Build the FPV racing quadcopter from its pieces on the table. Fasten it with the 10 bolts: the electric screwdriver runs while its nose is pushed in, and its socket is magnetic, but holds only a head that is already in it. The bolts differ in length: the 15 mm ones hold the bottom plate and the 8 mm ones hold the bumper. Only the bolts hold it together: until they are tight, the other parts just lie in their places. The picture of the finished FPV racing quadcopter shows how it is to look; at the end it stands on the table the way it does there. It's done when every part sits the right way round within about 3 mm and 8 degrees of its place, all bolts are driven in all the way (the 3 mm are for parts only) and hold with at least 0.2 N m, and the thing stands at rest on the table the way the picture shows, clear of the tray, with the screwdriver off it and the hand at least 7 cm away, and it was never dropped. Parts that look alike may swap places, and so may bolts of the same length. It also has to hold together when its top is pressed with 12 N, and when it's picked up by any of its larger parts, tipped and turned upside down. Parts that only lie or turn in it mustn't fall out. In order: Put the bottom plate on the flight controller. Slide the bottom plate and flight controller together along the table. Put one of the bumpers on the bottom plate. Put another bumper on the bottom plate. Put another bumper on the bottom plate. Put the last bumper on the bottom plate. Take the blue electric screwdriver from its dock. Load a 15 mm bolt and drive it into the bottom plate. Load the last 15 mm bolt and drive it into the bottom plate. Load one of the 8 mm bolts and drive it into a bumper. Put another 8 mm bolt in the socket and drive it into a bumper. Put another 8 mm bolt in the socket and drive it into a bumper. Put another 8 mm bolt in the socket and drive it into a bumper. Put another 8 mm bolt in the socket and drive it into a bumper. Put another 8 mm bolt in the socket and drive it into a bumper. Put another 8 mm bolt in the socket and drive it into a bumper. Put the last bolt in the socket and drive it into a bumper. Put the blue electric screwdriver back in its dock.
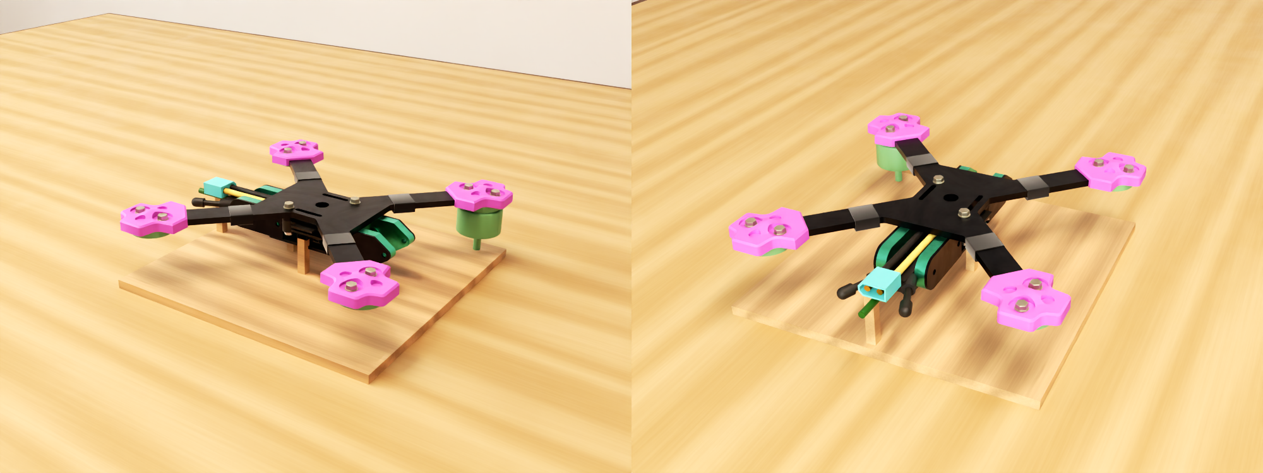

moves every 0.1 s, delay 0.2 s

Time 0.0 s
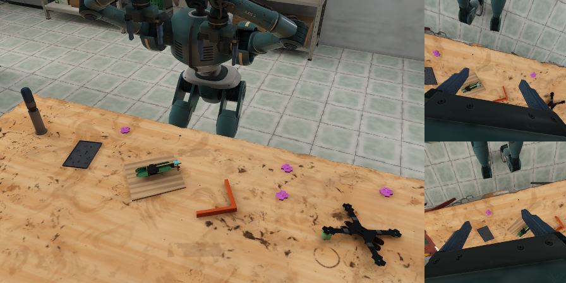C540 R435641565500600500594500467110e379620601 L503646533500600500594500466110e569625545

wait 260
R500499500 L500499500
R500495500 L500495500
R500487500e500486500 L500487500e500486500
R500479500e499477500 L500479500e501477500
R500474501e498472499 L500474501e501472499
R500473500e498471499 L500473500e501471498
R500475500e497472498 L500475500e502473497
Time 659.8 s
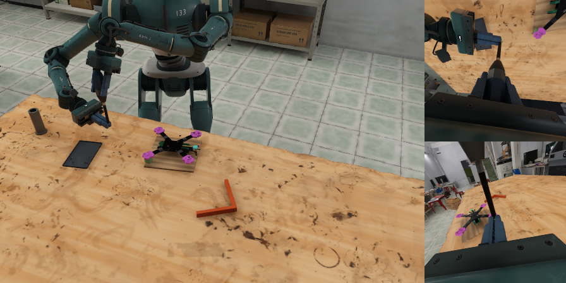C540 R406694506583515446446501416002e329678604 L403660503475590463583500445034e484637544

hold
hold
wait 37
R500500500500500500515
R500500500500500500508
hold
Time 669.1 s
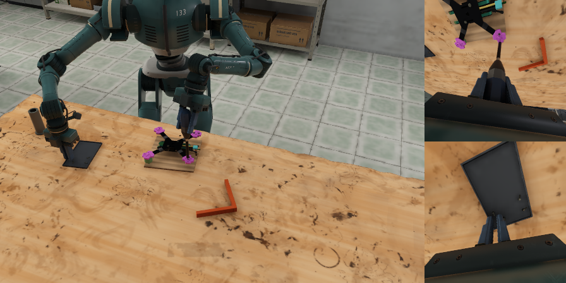C540 R364725496501600500595499470010e340667567 L475681479475589463583500445034e540655549

hold
hold
hold
hold
hold
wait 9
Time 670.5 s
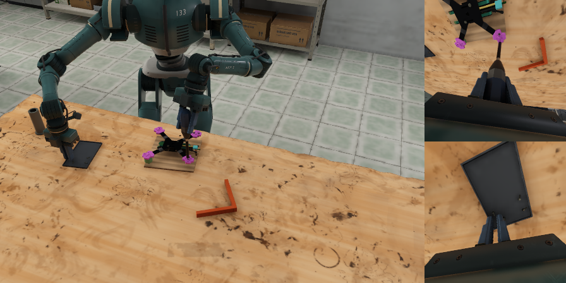C540 R364725496501600500595499470010e340667567 L475681479475589463583500445034e540655549

R500500500500501500500
R499500500500504500500
R498500500500509500503
R497500500500515501503
R497499500500519501490
R497500501500520500500
R497501501500520500500
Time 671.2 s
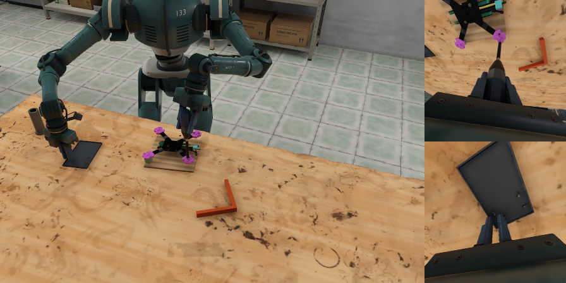C540 R364725496500600500590500457013e340668567 L475681479475589463583500445034e540655549

R497501500500517500500
R498501499500513500500
R499503500
R500504501500502500500
R501503501
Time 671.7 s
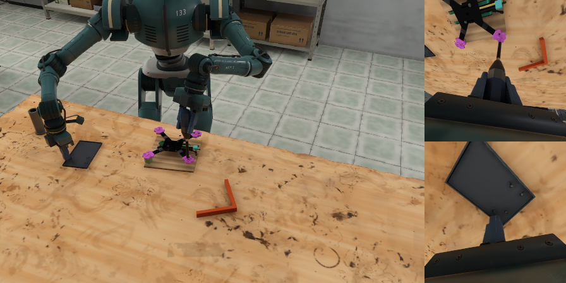C540 R362726496500600500570500428000e340668567 L475681479475589463583500445034e540655549

R502502502
R504501504
R505500506
R505500506
R505500505
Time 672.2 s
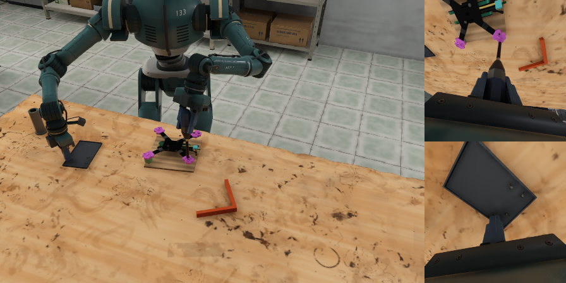C540 R364727497500600500569500428000e340669568 L475681479475589463583500445034e540655549

R506500505
R506500506
R505500506
R505500505
R505499505
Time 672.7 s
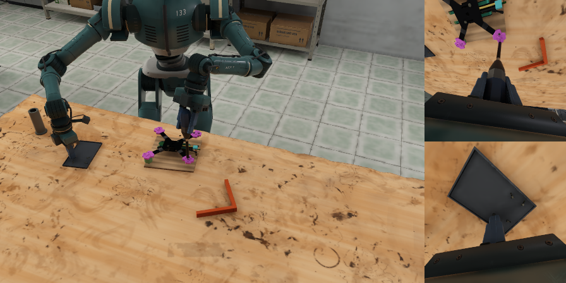C540 R367727500500600500569500428000e339669570 L475681479475589463583500445034e540655549

R504497504
R502495502
R500495500
hold
hold
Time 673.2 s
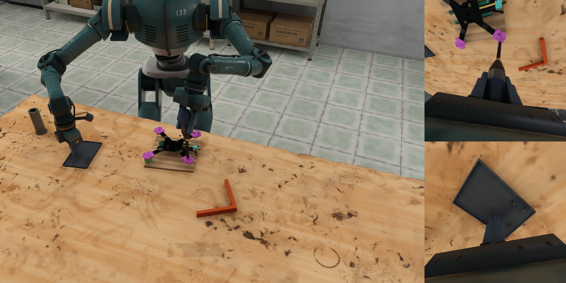C540 R368726502500600500569500428000e338669570 L475681479475589463583500445034e540655549

hold
hold
hold
hold
hold
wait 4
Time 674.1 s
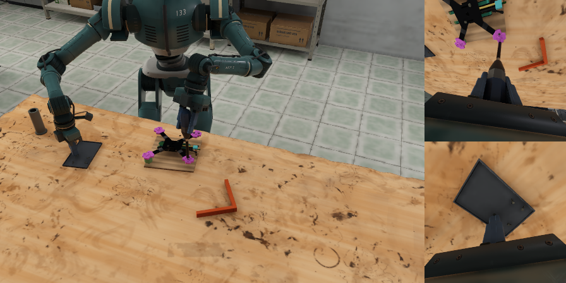C540 R368725502500600500569500428000e338669570 L475681479475589463583500445034e540655549

hold
hold
hold
hold
hold
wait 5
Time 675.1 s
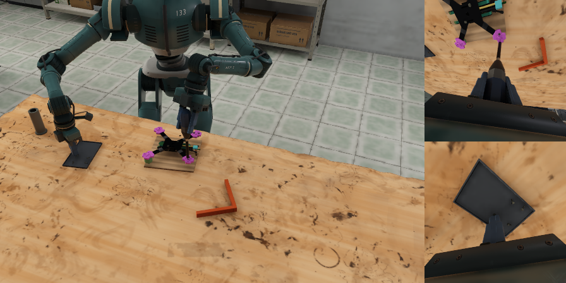C540 R368725502500600500569500428000e338669570 L475681479475589463583500445034e540655549

hold
hold
hold
hold
hold
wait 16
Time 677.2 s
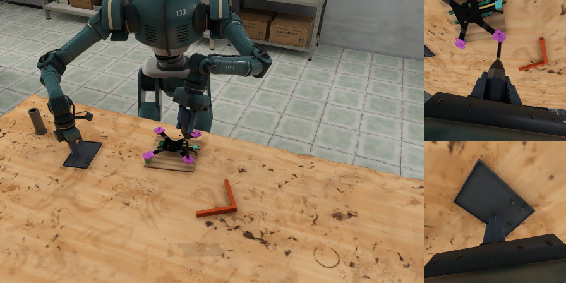C540 R368725502500600500569500428000e338669570 L475681479475589463583500445034e540655549

hold
hold
hold
hold
hold
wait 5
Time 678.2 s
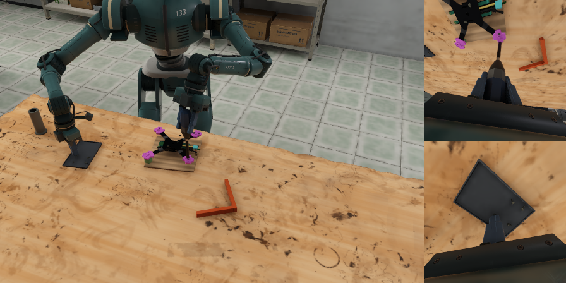C540 R368725502500600500569500428000e338669570 L475681479475589463583500445034e540655549

hold
hold
hold
hold
hold
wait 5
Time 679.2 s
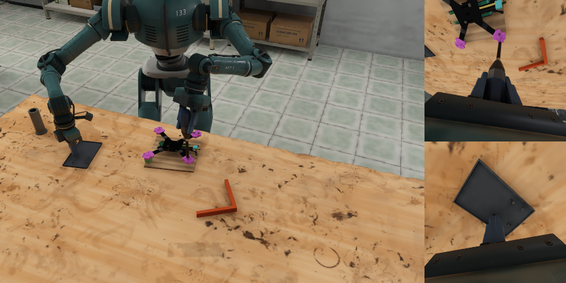C540 R368725502500600500569500428000e338669570 L475681479475589463583500445034e540655549

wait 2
R500500500500496500514
R499501499499487500507
R499502497499480500510 L500500501
R500502496500479500500 L500501501
R500503497500483500500 L501501501
R500503498500491500500 L501501501
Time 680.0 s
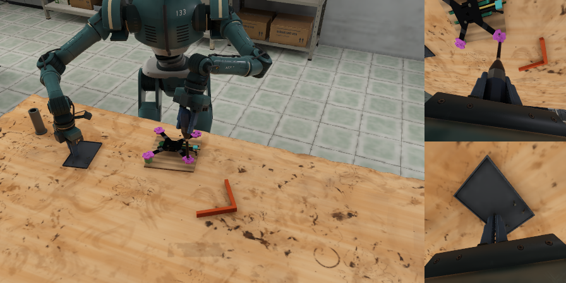C540 R368726501500600500583500445010e338668569 L475681479475589463583500445034e541656549

R500504500500497500500 L500502500
R500505500 L500502500
R500505500500500500490 L500502500
L500502501
L500502501
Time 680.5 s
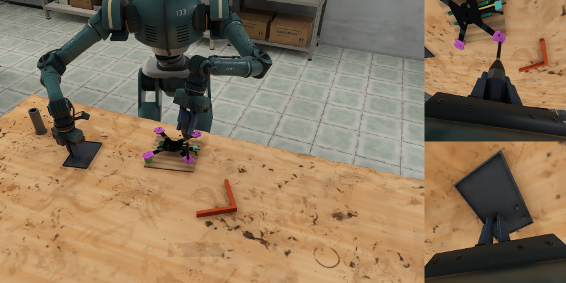C540 R368728500500600500589500455010e339669569 L475682479475589463583500445034e541656550

L500501500
L500501500
hold
hold
hold
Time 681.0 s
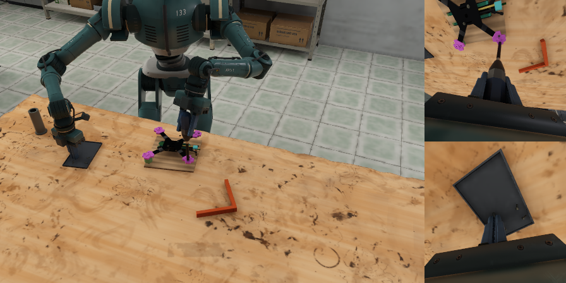C540 R368728500500600500590500455002e339669569 L475684479475589463583500445034e541657550

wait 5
L500501500
L500503500
L500504500
L500505500
L500506500
